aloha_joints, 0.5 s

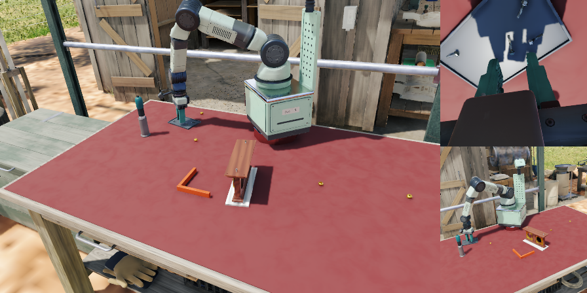R joints 18 59 -22 107 58 25 90, 380 -293 33, 5 1 -100, -9 100 0, 31. Camera 602 1270 760, -22 -84 -50, -95 29 -7
[0.319, 1.023, -0.388, 1.872, 1.012, 0.430, 1.572, 0.33]

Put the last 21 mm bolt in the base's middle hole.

[0.334, 1.049, -0.369, 1.859, 1.031, 0.411, 1.561, 0.13]
